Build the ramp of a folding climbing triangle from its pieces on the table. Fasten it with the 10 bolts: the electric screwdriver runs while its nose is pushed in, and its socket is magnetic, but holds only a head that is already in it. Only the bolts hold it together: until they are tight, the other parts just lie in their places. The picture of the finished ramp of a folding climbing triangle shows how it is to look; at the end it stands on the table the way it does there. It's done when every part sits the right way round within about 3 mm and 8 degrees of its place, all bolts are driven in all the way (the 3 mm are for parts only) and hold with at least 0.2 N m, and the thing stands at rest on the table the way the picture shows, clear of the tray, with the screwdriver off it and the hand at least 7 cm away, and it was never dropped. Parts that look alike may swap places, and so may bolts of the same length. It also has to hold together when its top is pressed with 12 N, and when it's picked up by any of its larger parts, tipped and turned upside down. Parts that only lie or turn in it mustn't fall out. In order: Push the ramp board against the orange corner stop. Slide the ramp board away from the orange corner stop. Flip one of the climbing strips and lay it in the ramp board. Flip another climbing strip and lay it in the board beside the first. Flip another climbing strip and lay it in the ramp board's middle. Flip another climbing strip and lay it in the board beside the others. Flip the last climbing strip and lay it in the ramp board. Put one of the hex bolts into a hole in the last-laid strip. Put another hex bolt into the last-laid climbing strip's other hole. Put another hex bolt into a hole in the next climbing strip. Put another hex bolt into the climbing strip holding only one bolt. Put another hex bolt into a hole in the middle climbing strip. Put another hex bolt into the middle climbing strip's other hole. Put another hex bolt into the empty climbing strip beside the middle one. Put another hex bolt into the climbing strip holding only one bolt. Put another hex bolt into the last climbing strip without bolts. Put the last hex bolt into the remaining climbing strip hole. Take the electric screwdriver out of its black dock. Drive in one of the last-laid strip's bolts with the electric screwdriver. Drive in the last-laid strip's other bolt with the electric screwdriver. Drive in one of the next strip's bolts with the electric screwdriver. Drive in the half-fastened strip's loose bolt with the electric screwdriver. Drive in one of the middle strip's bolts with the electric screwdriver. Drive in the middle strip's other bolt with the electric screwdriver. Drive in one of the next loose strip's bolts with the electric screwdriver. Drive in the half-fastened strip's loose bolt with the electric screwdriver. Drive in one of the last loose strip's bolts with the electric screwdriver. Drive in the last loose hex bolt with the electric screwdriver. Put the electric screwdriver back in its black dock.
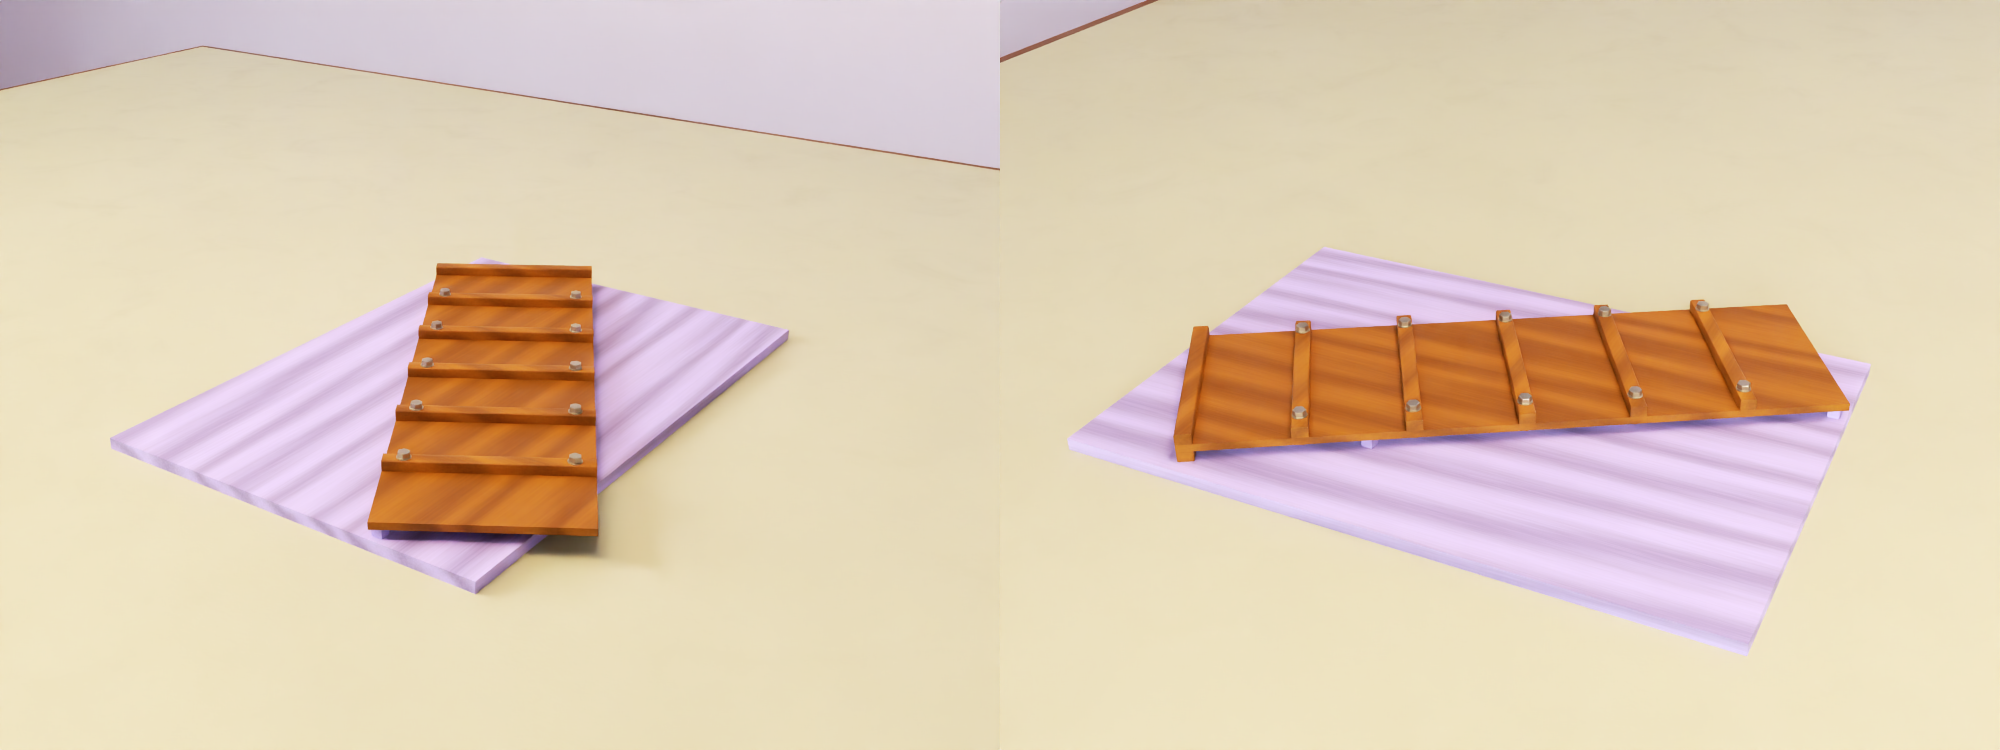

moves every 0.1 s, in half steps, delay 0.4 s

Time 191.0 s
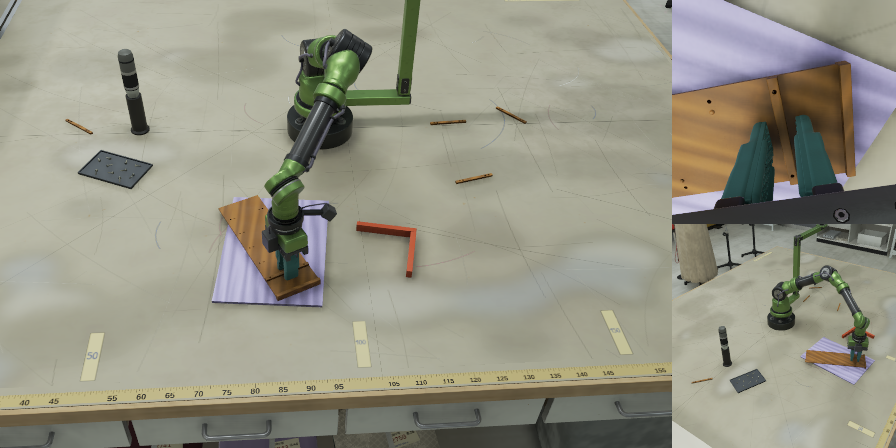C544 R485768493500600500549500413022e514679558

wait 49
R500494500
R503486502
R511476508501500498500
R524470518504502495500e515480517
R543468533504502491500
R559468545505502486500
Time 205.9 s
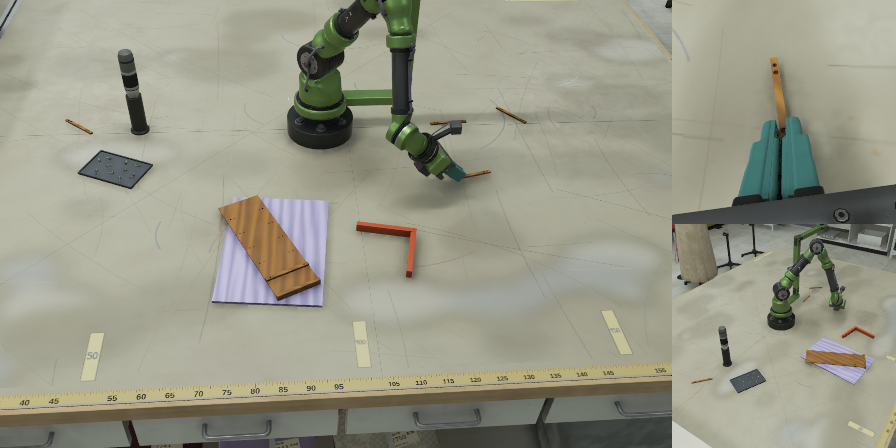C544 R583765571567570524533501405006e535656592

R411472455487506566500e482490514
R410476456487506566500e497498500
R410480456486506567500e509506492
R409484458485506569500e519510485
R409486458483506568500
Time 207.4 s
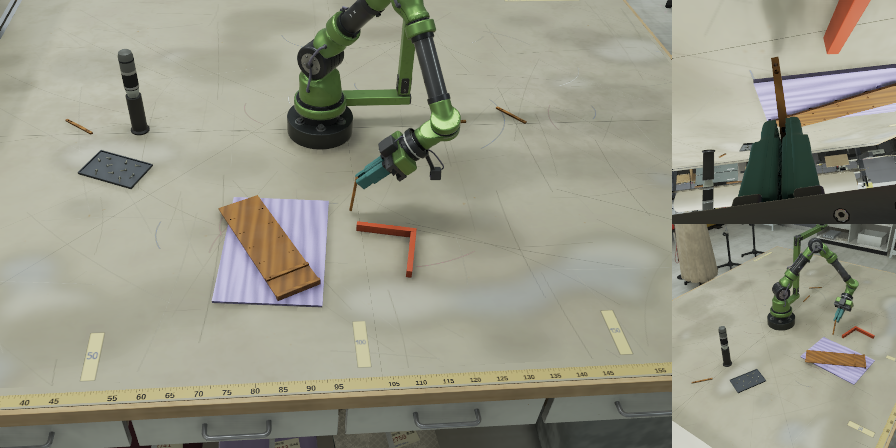C544 R522750543423564495507502400006e540658594

R556526505505500451500
R550526503505500441500
R543530503505500434500
R540534503507500432500
R533536503504500435500
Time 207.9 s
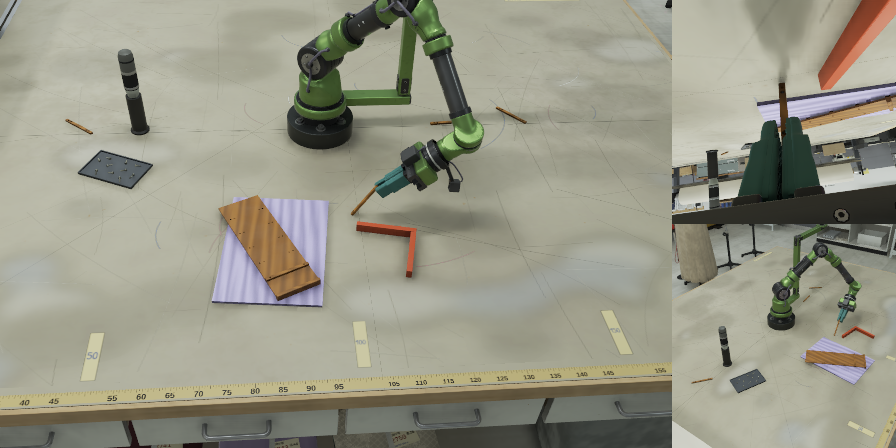C544 R535756543425565495507500400007e545663591

R526538502505500441500
R520536500503500450500
R514532501503500460500
R507524500502500471500
R503516500502500484514
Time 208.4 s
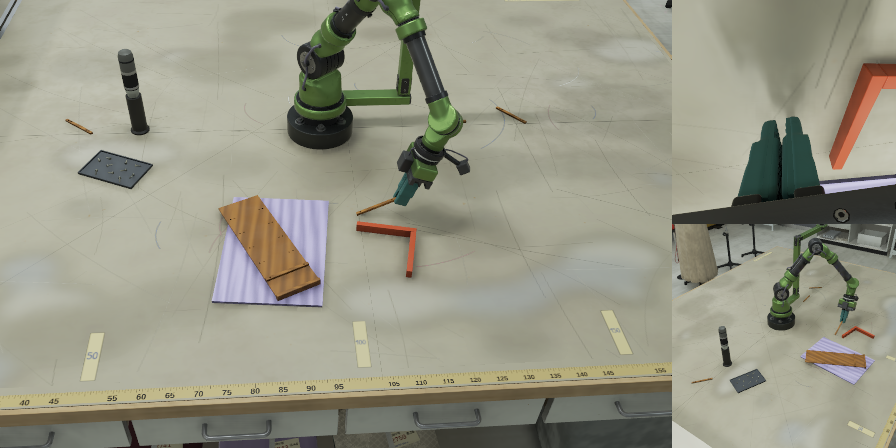C544 R546764544472596498507500400006e530654590

R500508500500500493506
hold
R500500500
hold
hold
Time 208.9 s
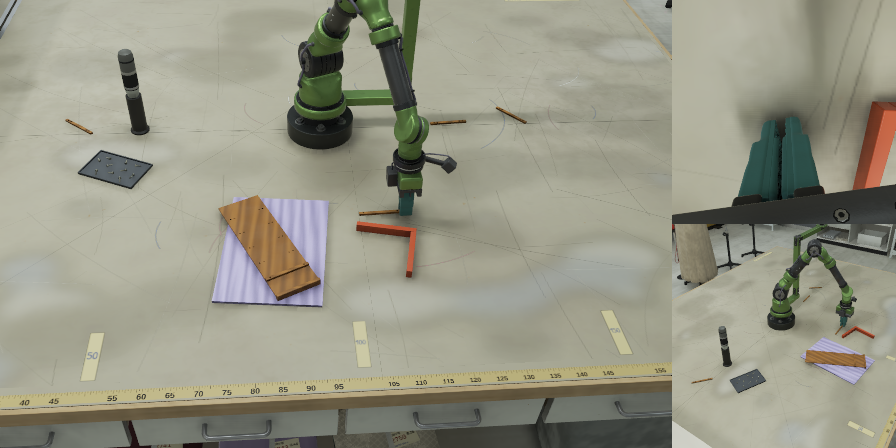C544 R550771544504600500507500400006e520653585

R497500500500500500514
R493500500500500503500
R483498499
R468498499501498506500
R454498498500500507500
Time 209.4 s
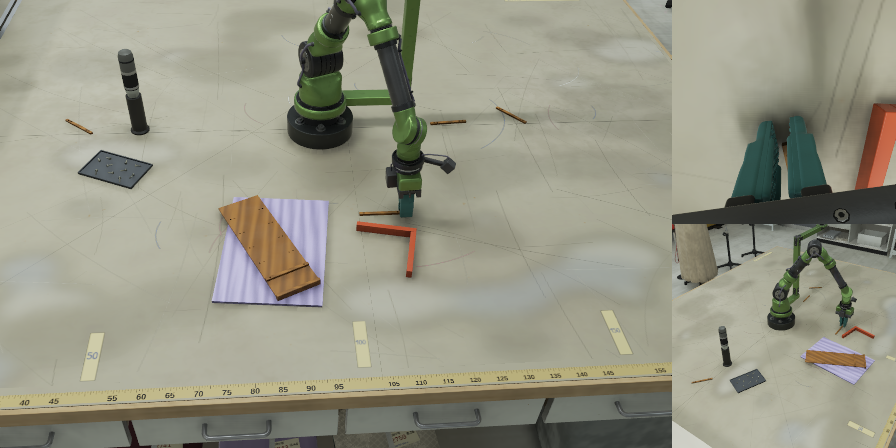C544 R550772544505600500507500400012e520653584

R451500495
R452504496500500503500
R467506497
R483504499
R493502500499500502500
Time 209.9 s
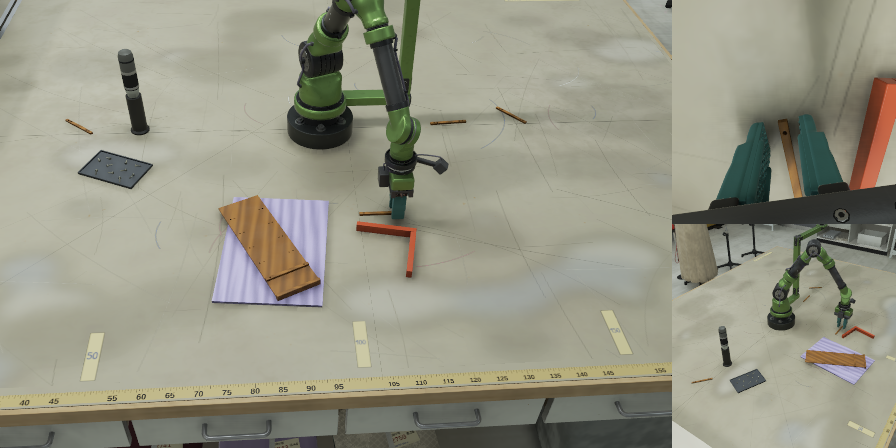C544 R543771544502600500507500400026e518653585

hold
hold
hold
hold
hold
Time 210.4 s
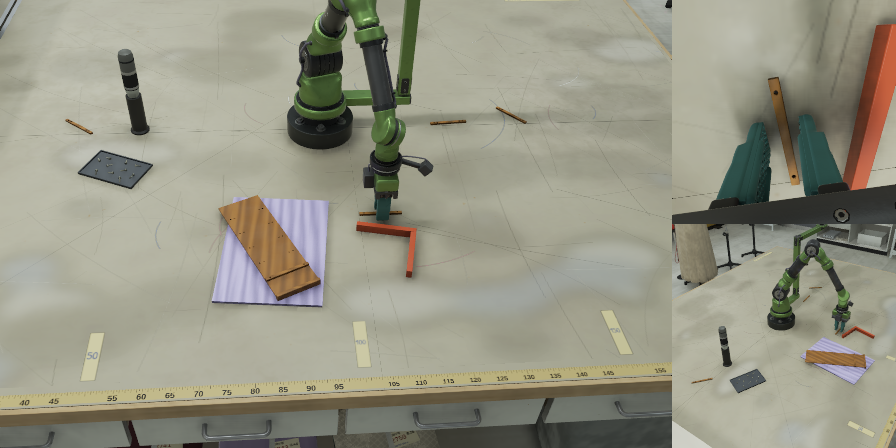C544 R536772543500600500507500400026e516652585

hold
hold
hold
R500502500500500500474
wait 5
R502500501
R500494500
R497486498
R489474492500498500500
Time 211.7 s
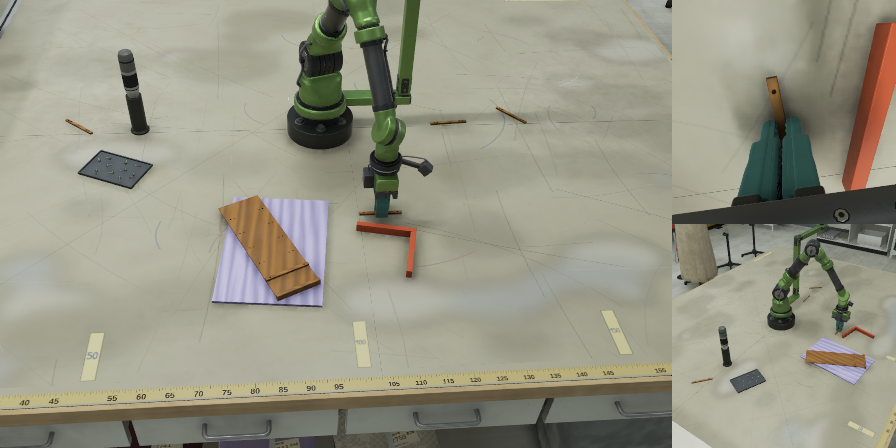C544 R536772543500600500507500400006e516652585

R477466485500494500500
R461462472500490500500
R444462462500488500500
R429466451500484500500
R421474445500482500500
R418480443502482501500
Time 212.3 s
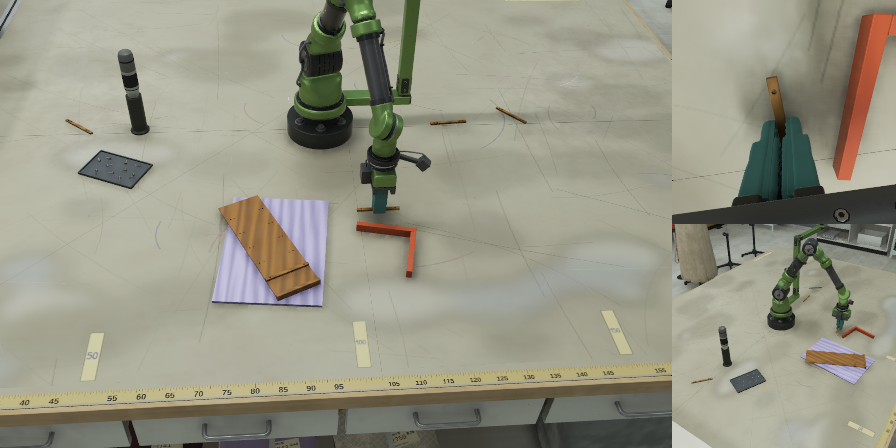C544 R533767541500600500509500400006e513650588

R415484443500482503500
R415490443499482502500
R416494441500482500500
R416498441500482500500
R418504443500482500500
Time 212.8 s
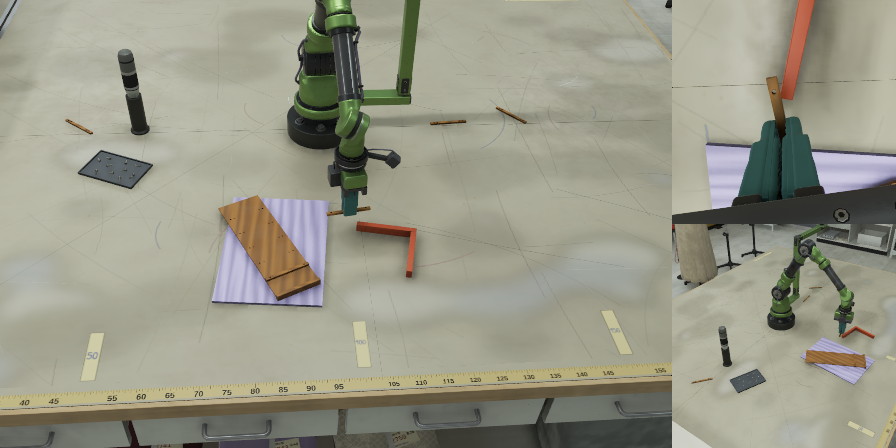C544 R515759528501600501524500403006e505650586

R420512447499482502500
R428518453499484502500
R444522462499488502500
R462522474500492500500
R479516484
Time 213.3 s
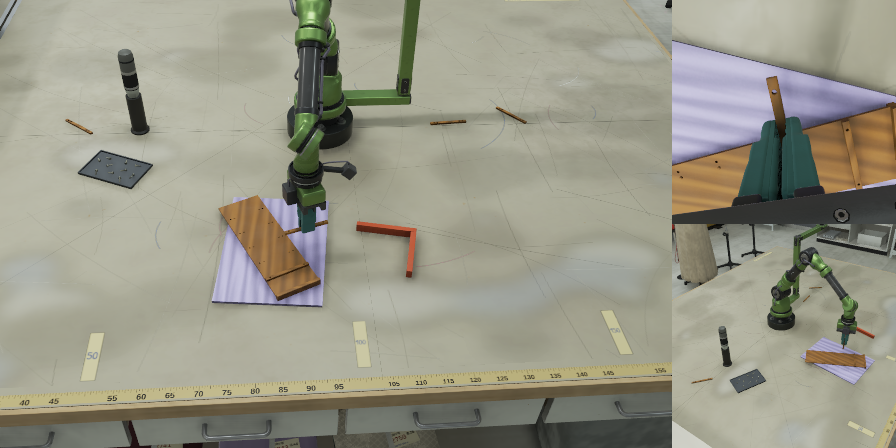C544 R492757513501600501540501408006e496656577

R492510494498498499500
hold
R500502500
hold
hold
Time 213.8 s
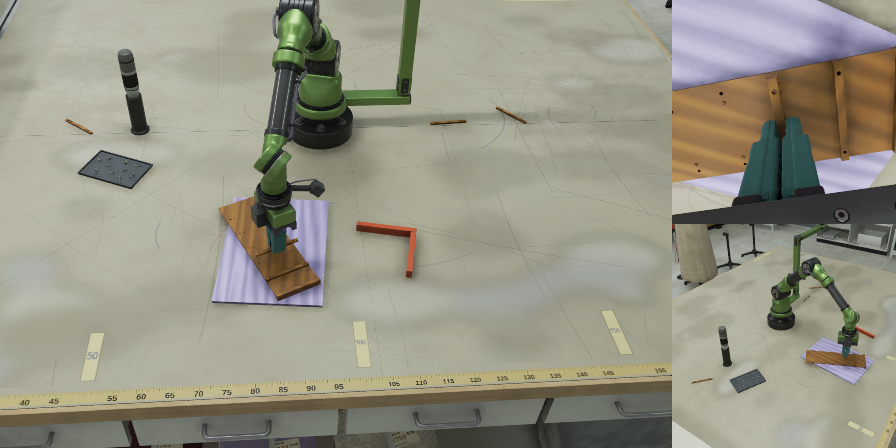C544 R479763504500600501548501413006e489663569

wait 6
R502504501
R502508501
R502514501
R502518501
R500518500
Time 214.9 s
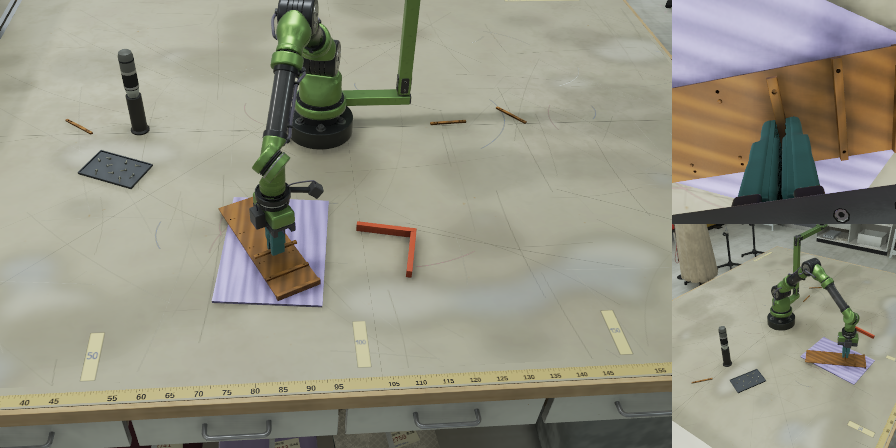C544 R479763504501600500549500413006e489664568

R500514500
R500510500
R500508500
R500506500
R500504500
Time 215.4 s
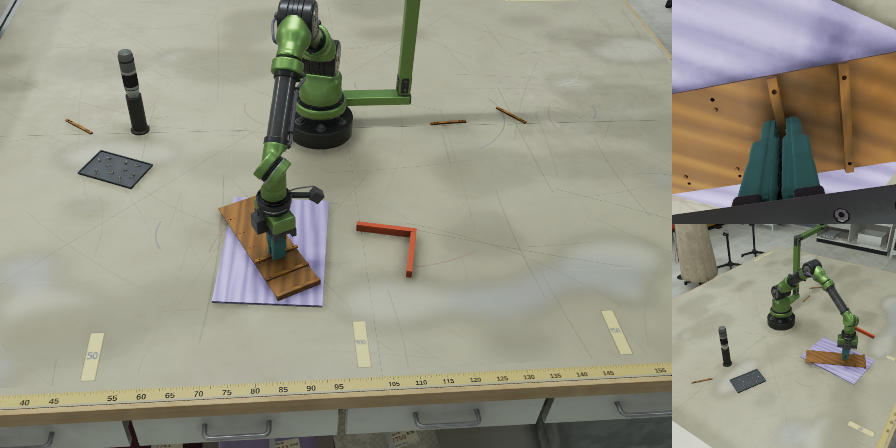C544 R479767504501600500549500413006e489665567

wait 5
R500504500500500500514
R500502500500500500508
hold
hold
hold
hold
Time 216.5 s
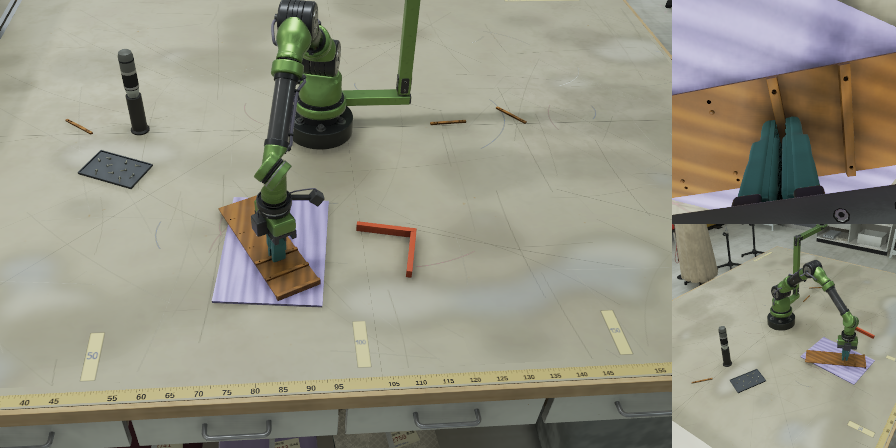C544 R479768504500600500549500413006e489666567

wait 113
R500500500
R502494501500498500500
R502484504
R510474513500492503500
R522470527499484504500
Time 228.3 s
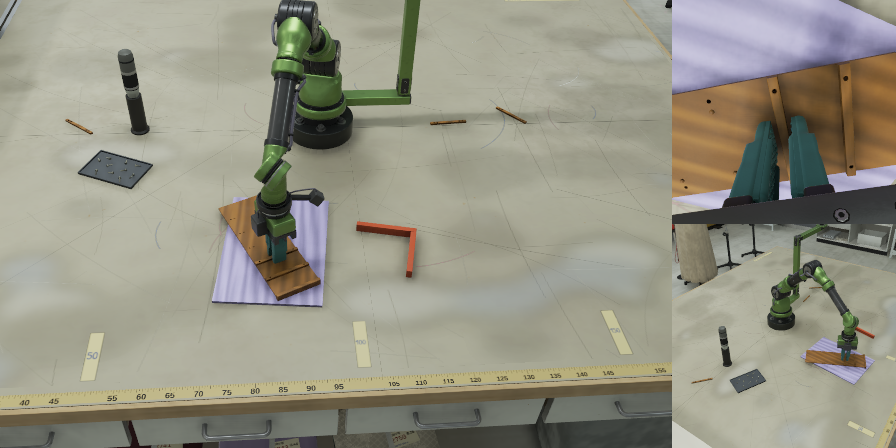C544 R479768504500600500549500413014e489666567

R539468545501472506500
R553472563501462508500
R563478576500454510500
R570484583502448511500
R573488586504448511500
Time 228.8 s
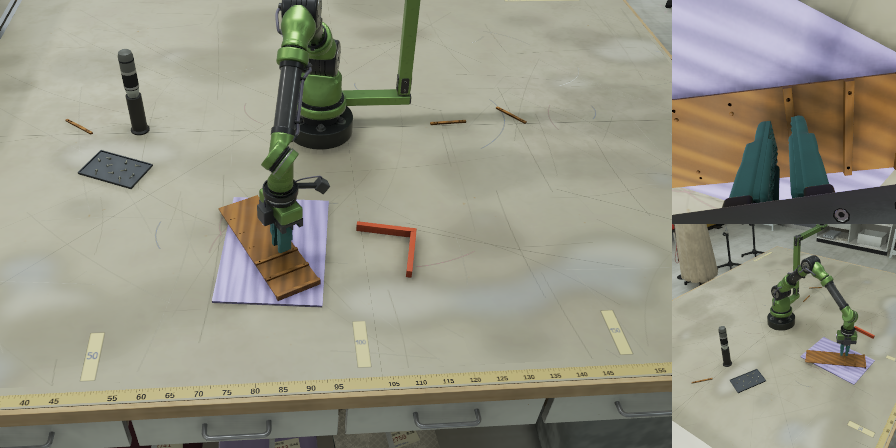C544 R482763508498600500556501417014e491661570

R573490586506448512500
R571492585506448512500
R573494586507448510500
R572496587509448512500
R572496587509448512525
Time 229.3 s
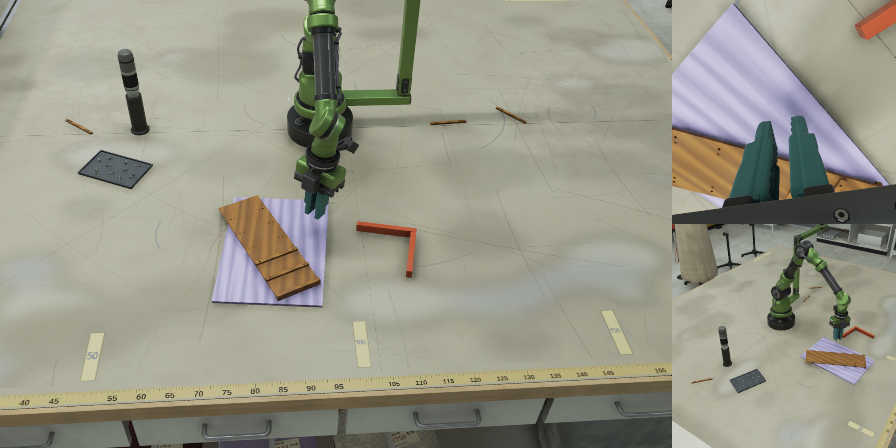C544 R500758529489599498586509450014e499649586

R573496586510450513500
R576498585510450513500
R574500584513450513500
R573502583513450513500
R574502584513450513500
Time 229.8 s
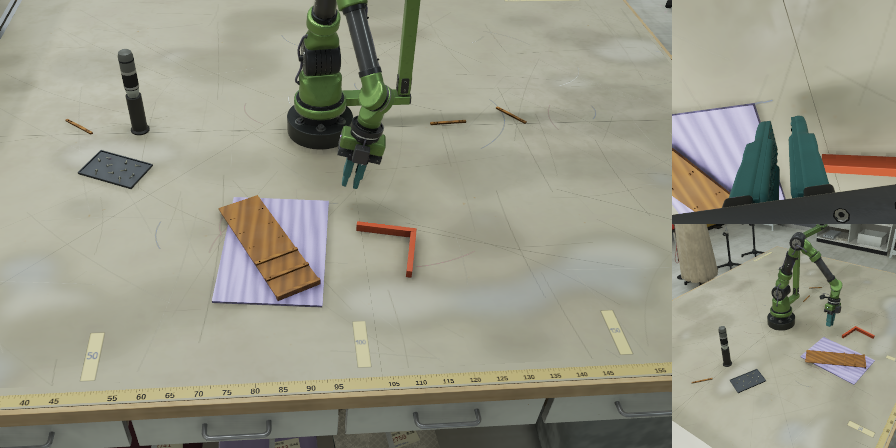C544 R519756552479598496598521497014e506644601

R574500587516450512500
R574500587517450513500
R573502586517450513500e545518474
R572506587517452513500
R573506589520452513500
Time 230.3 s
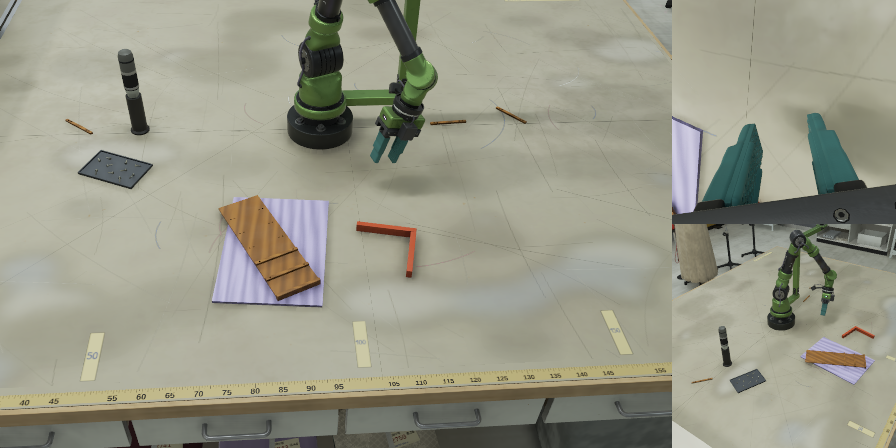C544 R539756575469595494584531544039e512643605

R573508589520452513500
R572510587520454513500
R570510586522454514500
R570512586522454514500
R571514585522454514500
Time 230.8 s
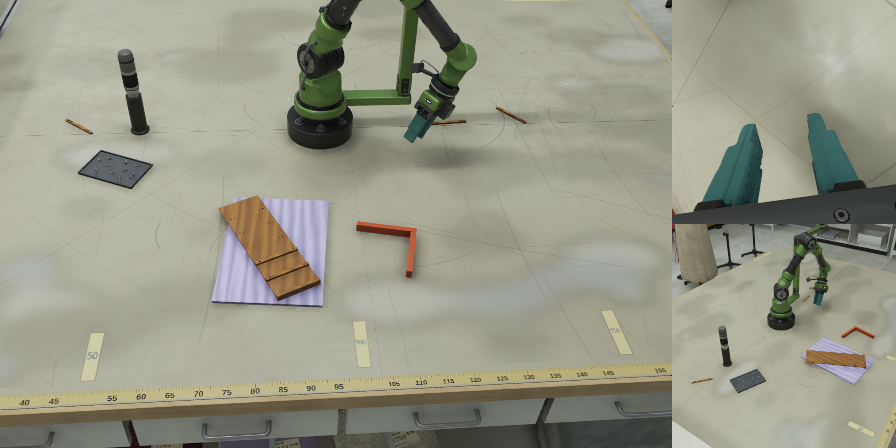C544 R559757599459591493551529581039e526648600

R570514583525454514500e584574502
R563514576523460513500e575582494
R553514563520468510500e562576497
R537510544514478505500e543558503
R523506525508486503500e526540499
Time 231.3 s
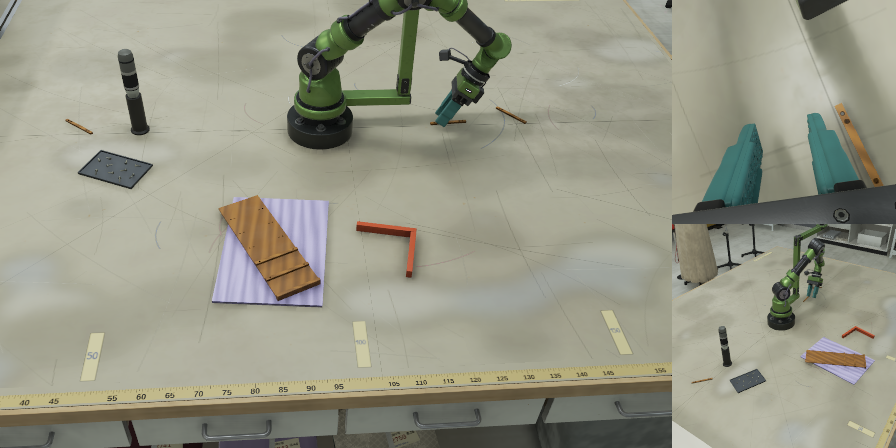C544 R578760622450586491508515599039e548662599

R512502511
hold
hold
hold
hold
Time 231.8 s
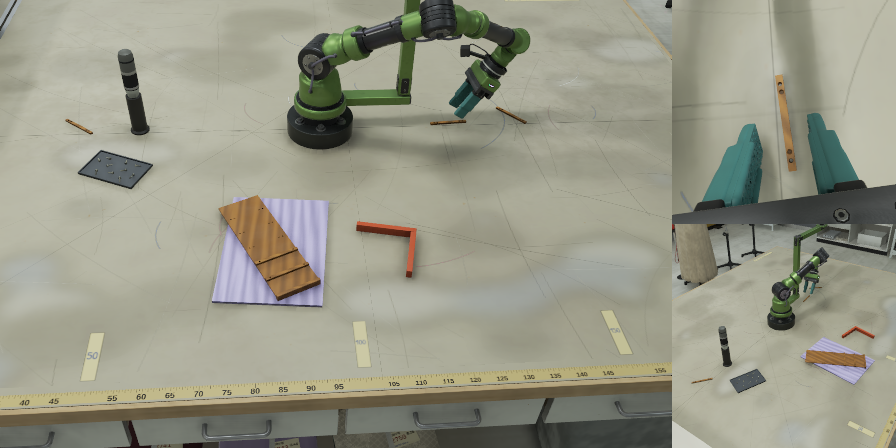C544 R589762634446584491484501599039e563679599

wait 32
R503502500500500500480
R506508499e506514495
R510516500
R512524501e516534489
R514528501500500500494e515540487
R513528500
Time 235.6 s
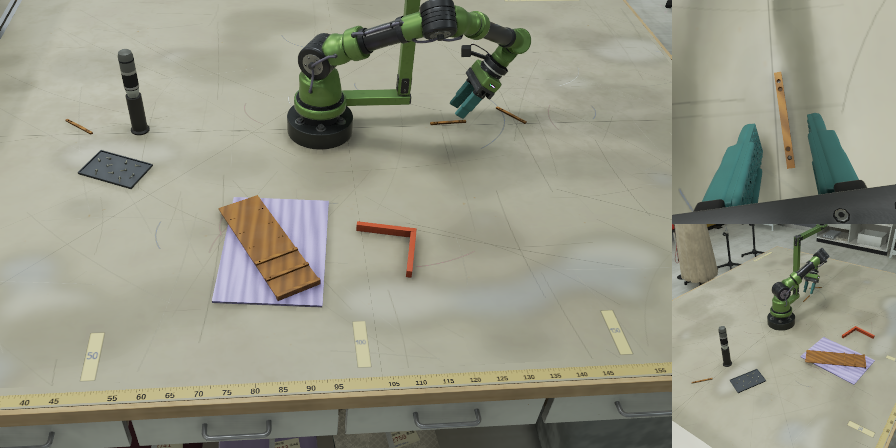C544 R589763634446584491484501599039e563680599

R507522500e509526494
R504512501
R503506500e502514491
hold
hold
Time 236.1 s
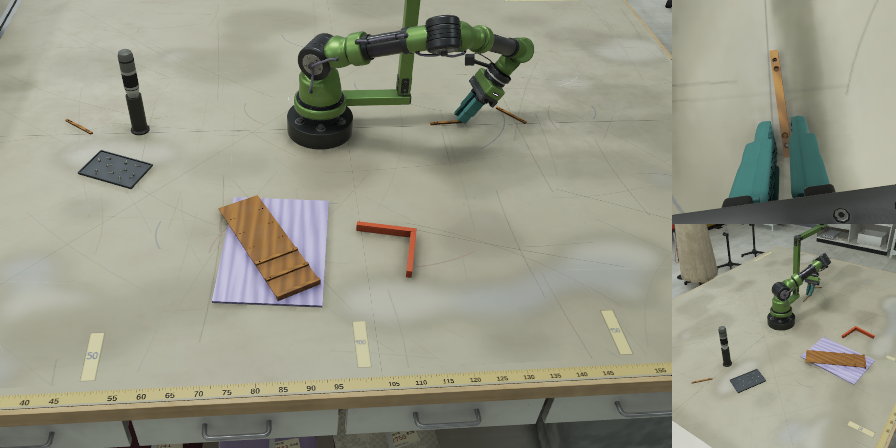C544 R593769634446584491484501599015e567688597

R501504498501500498485
hold
hold
hold
hold
